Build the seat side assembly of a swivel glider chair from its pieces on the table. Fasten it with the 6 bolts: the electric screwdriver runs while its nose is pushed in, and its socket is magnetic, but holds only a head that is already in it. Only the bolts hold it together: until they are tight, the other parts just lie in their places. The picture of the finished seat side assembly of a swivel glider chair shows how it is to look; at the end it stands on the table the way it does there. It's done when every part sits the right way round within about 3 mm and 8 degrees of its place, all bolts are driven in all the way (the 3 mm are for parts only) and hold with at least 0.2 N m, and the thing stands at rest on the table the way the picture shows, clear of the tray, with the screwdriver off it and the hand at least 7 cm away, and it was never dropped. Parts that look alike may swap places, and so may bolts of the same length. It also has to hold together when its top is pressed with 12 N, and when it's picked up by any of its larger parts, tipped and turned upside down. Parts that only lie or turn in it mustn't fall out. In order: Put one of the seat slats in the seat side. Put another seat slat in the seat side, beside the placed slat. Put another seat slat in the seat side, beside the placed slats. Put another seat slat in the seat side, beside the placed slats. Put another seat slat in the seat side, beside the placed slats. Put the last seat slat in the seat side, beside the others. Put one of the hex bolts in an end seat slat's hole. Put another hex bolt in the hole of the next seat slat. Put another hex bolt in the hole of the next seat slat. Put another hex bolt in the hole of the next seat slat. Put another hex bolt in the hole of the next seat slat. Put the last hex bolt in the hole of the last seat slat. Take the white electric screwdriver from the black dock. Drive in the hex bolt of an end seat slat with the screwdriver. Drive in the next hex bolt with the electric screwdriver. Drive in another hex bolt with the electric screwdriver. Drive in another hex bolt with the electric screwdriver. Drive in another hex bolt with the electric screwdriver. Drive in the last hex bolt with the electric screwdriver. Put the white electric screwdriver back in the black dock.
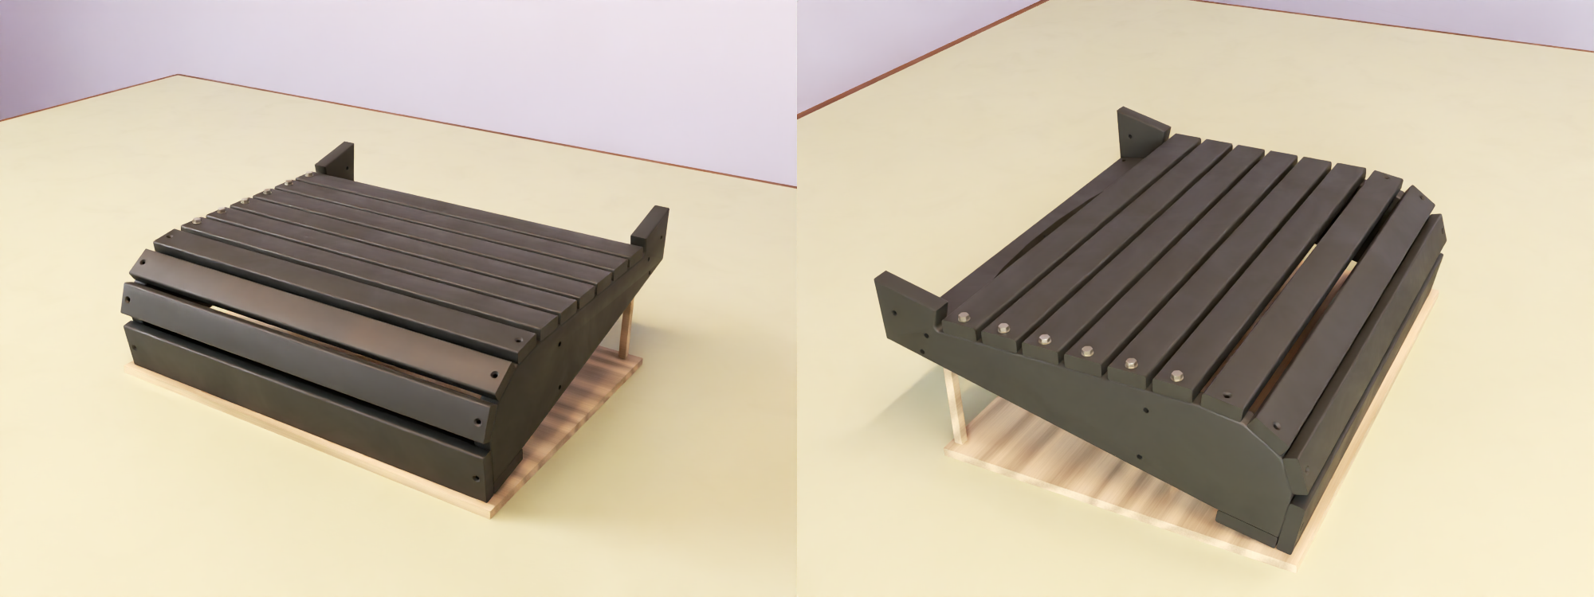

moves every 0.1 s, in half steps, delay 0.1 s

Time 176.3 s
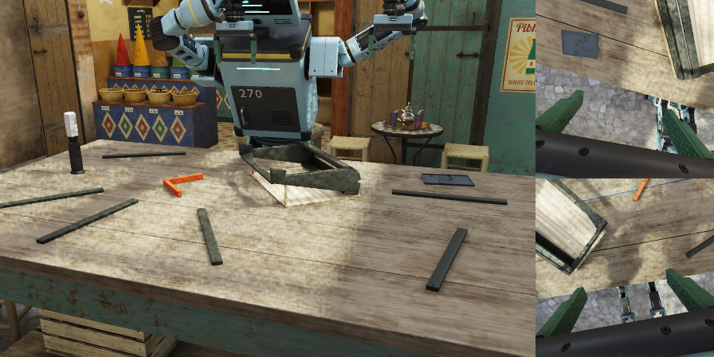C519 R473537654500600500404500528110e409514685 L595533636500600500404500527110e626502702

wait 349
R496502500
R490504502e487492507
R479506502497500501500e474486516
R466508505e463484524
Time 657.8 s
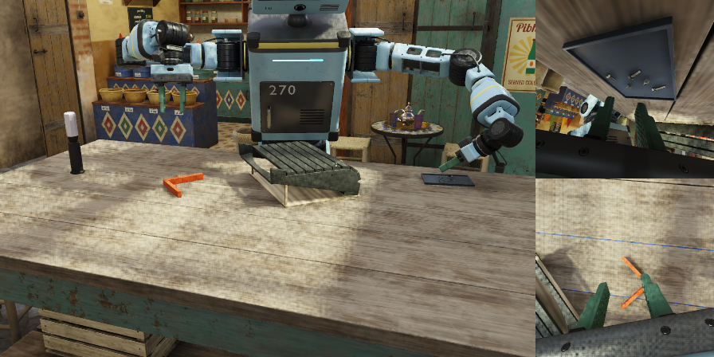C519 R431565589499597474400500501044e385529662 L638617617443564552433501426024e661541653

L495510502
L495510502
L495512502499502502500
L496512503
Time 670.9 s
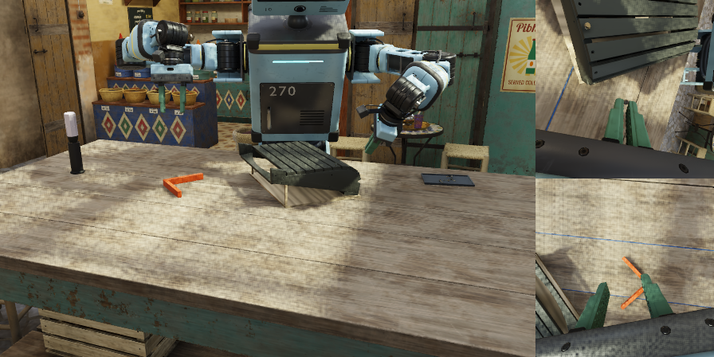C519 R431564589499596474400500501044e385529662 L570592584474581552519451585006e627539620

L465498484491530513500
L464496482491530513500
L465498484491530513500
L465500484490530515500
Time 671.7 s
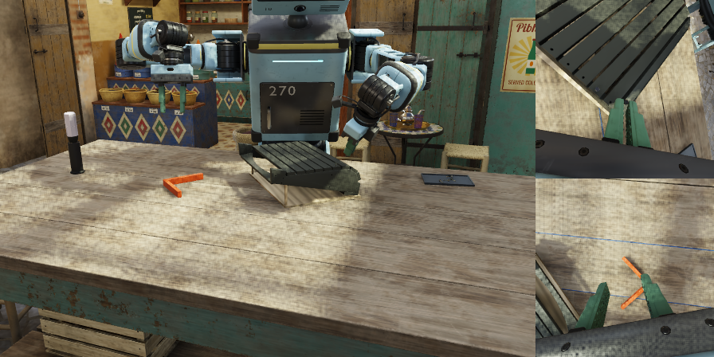C519 R431565589499597474400499501044e385529662 L554592577481583552566471570006e608541613

L466500483493532514500
L467502485494532512500
L466500483494530512500
L470502485494528512500
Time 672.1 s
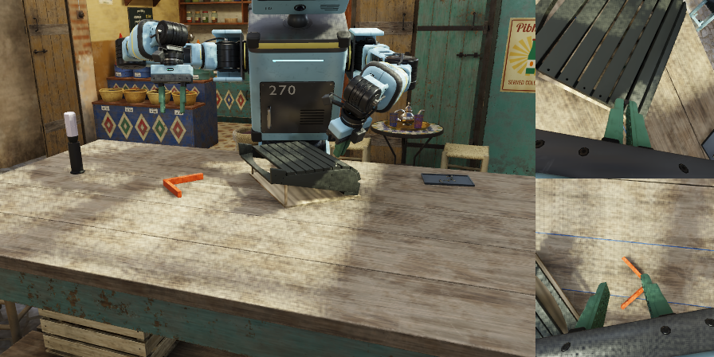C519 R431565589499597474400499501044e385529662 L547592573485584552583482553006e596541611

L473506486495524511500
L479508489495520509500
L484508492496516507500
L489508495498510504500
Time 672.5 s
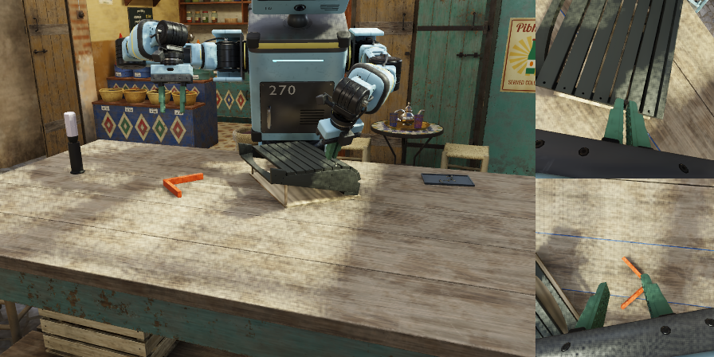C519 R431565589499597474400500501044e385529662 L542593570487585552592491538006e585541610

L495508497499504502500
hold
hold
hold
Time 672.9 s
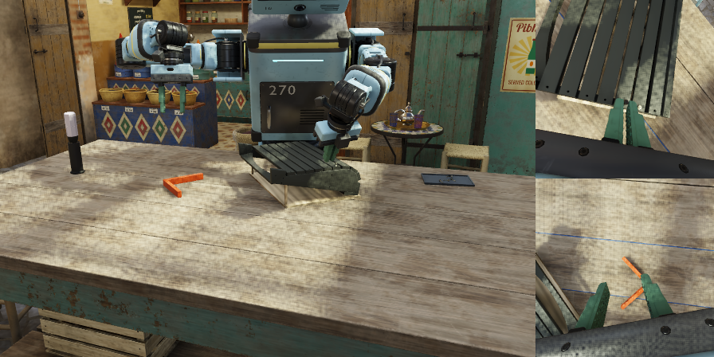C519 R431565589499597474400500501044e385529662 L541594570488585552594492535006e581542611

hold
hold
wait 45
L500502500501502498500
L500508500502502496500
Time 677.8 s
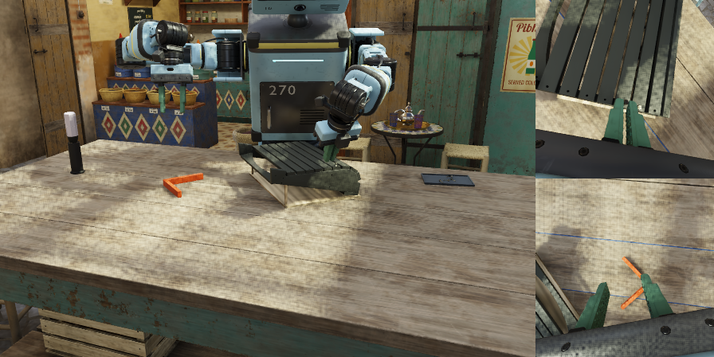C519 R431565589499597474400500501044e385529662 L541594570488585552593492535006e581542611

L500512500502502496500
L502512501502500496500
L502510501502500496500
L500510500
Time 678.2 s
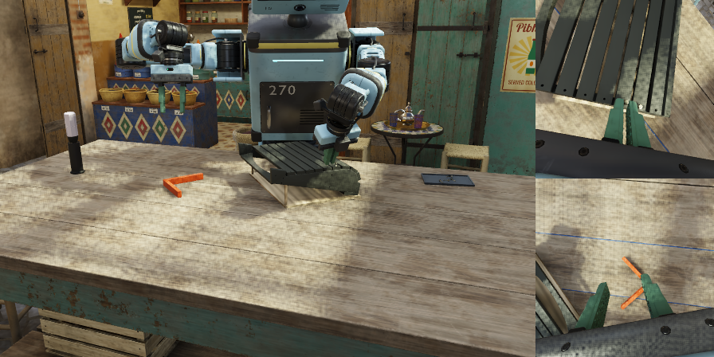C519 R431565589499597474400500501044e385529662 L541597570490584553593489534006e577543611

hold
L501504498
L500502500
hold
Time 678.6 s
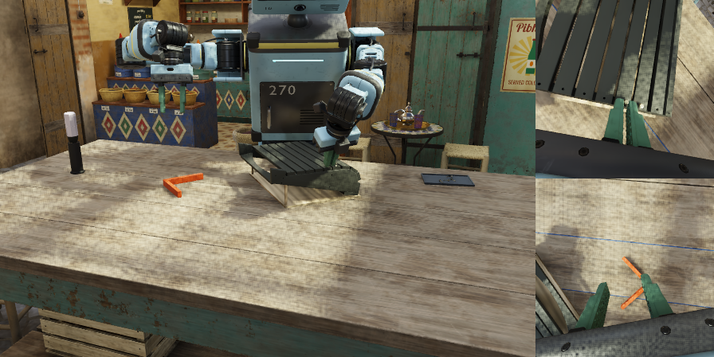C519 R431565589499597474400500501044e385529662 L541598570491584553594489534006e574543612

L498502499
hold
L500504500
hold
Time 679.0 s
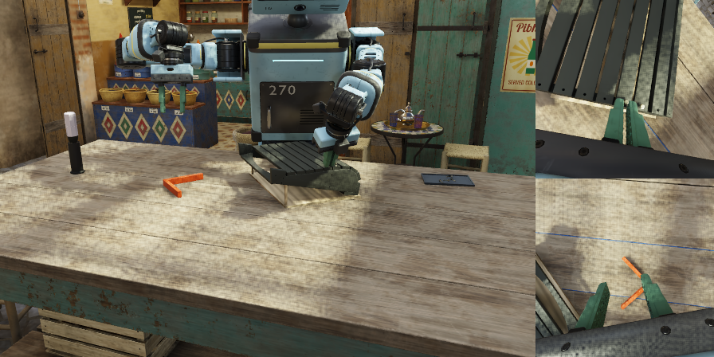C519 R431565589499597474400500501044e385529662 L541598570491584553594489534006e574544612

L500502500
hold
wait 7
L500502500
L500504500
